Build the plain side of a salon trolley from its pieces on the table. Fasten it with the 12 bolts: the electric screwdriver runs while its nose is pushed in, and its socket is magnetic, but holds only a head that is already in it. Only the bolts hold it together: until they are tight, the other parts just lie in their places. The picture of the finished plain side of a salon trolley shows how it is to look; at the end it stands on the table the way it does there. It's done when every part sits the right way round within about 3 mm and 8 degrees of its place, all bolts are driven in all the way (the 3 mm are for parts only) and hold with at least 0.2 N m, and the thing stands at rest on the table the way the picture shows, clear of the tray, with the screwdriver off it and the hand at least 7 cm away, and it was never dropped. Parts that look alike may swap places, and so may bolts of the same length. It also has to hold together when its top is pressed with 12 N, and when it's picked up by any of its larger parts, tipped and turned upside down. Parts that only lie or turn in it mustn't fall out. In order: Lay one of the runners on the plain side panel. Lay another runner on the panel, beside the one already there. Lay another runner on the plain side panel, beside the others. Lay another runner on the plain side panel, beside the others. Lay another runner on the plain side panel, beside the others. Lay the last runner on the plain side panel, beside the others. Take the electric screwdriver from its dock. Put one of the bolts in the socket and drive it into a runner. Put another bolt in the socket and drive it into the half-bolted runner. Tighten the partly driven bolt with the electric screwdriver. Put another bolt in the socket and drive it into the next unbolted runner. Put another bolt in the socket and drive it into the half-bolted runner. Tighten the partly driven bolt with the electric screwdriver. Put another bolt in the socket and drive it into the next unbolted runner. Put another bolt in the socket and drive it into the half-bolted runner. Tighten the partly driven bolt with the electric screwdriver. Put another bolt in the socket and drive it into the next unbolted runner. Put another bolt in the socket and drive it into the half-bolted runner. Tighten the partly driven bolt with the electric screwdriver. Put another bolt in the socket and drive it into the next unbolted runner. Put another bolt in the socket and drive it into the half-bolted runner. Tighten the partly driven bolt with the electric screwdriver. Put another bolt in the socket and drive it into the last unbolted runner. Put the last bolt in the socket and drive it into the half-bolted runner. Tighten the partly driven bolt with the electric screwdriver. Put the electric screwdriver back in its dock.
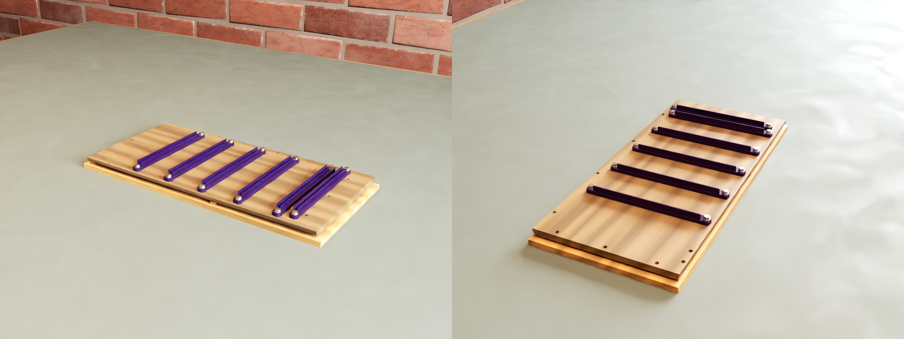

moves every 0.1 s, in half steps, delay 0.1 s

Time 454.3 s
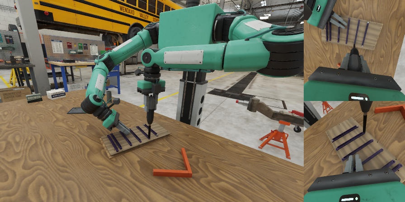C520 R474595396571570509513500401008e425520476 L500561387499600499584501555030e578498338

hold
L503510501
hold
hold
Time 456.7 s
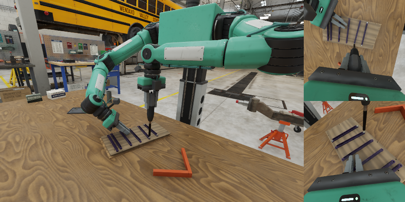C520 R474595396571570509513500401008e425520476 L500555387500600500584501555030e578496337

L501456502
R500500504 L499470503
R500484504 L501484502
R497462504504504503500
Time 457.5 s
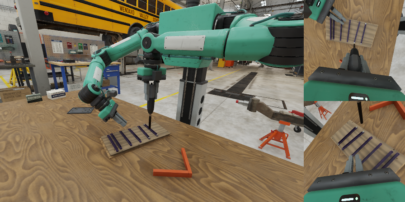C520 R468585400567574508494517402008e419513481 L500548387500600500584501555030e578492337

R437498544552564520500
R437498544551566522500
R437498545548568521500
R437500545545568520500e478462533
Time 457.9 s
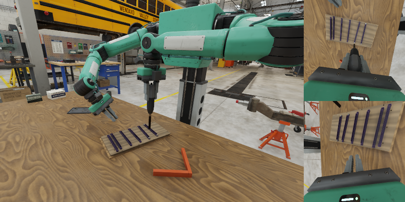C520 R452585411558581506440548436008e411503493 L499548387500600500584501555030e578492337

R436500546545570520500
R436498546543572521500
R437498545541572520500
R438496547538574519500
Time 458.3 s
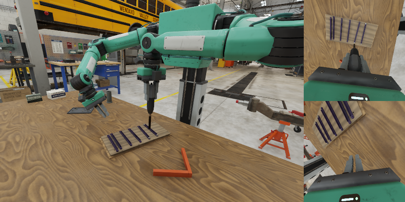C520 R439585420549587506414550487008e408497499 L499548387500600500584500555030e578493337

R438496547536574520500
R437498545535576518500
R438498543533578518500
R439498545529578519500e494474529
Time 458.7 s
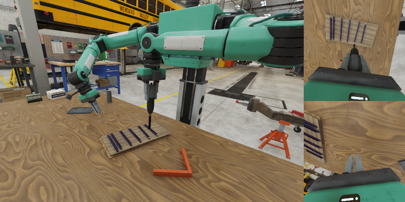C520 R423585431539592504423530556008e405489511 L499548387500600500584501555030e578493337

R438498547529578519500
R437496548527580518500
R436496546524580517500
R436498546522580518500
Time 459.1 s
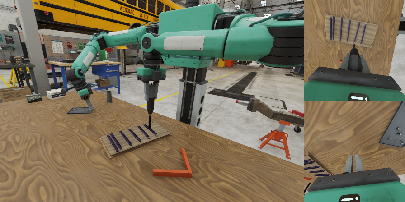C520 R411585440530595503461509592008e405485517 L499548387500600500584501555030e578493337

R435498545519582517500
R436498542517582516500e500484524
R437496544515582517500
R438494543513582518500
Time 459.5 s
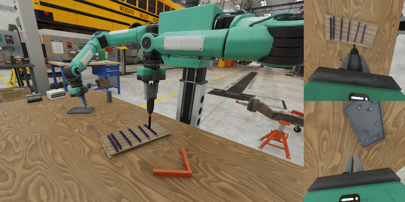C520 R394585451518598502530493595008e405481527 L499548387500600500584500555030e578493337

R437494545510584517500
R439496545508584516500
R437496544505584515500
R438500543504580513500e502494514
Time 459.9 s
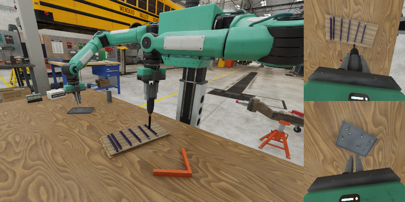C520 R379584461507600500582494557008e406479534 L499548387500600500584501555030e578493337

R454520533501564511500
R468538522500546509500
R485542511500524504500
R497532504
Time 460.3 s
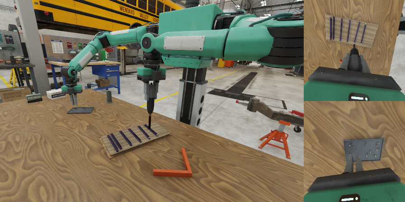C520 R372590467501600500597499524008e407480535 L499548387500600500584501555030e578493337

R503516501501500502500
hold
hold
hold
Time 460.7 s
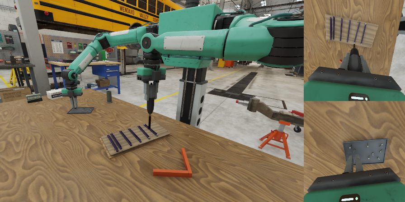C520 R371594467501600500597499523008e406483533 L499548387500600500584501555030e578493337

hold
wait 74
R504500503500506500500
R503508505500518500500
R501516506498526501500
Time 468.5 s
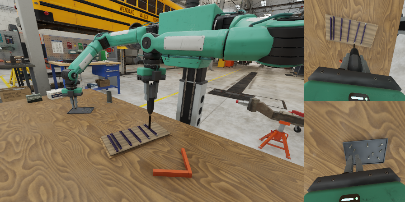C520 R371594467501600500598499522008e406483533 L499548387500600500584501555030e578493337

R503522505498528501500
R503520505500522500500
R504518503
R503512501
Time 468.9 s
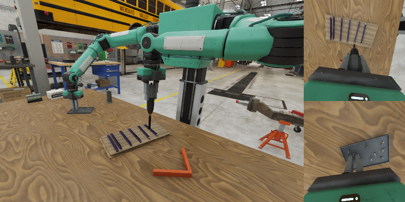C520 R371599468501600499600499503008e407485532 L499548387500600500584501555030e578493337

hold
R503504501500500500492
hold
R503504501500500500500
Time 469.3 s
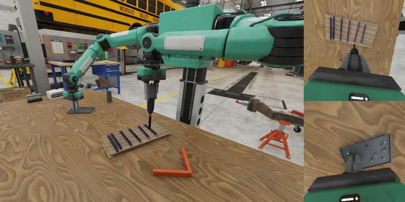C520 R371600468500600500600500502002e407486531 L499548387500600500584501555030e578493337

hold
hold
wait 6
R504496500 L497494504
R504478503 L486486509
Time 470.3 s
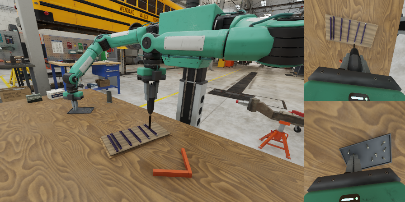C520 R371600468500600500600500502002e407486531 L499548387500600500583501555030e577493337

R508456498499492498500 L470474516
R522440490499474494500 L454462529
R538444482500452487500e496478497 L442454537
R552466470499434480500 L439452538
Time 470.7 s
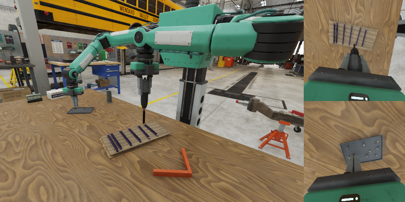C520 R374591467504600499599496516002e407482535 L491542392500600500584500555030e569491338

R561486464496426478500 L439454536
R562494463492422475500 L444458536
R562494463488422475500 L451464532
R564492463483424475500 L467472523
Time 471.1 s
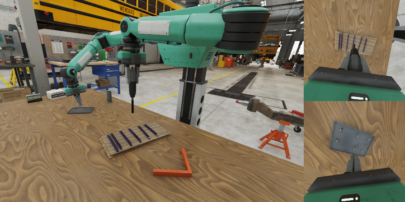C520 R388588458523597502567482572002e406483529 L476533401500600499583500555030e550485346

R564490463482424476500 L484482512
R564492463479424475500 L495490504
R562492463476426474500
R562492463471428472500e501520460 L503496501
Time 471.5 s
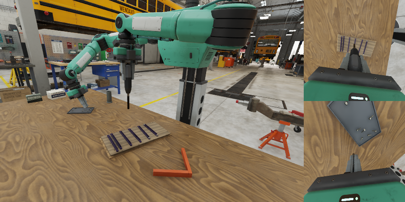C520 R400587450538593505520487597002e406486524 L473531402500600499583501555030e548484347

R561492464467430473500
R562492463465430473500
R564494463462432472500
R561494462459434471500
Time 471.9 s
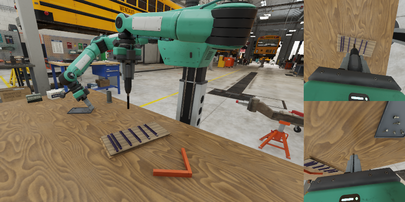C520 R415585441555583507461518590002e406492515 L473531402500600499583501555030e548484347

R561494464458436472500
R561492464453440471500
R560490463450442471500
R560492463448442470500
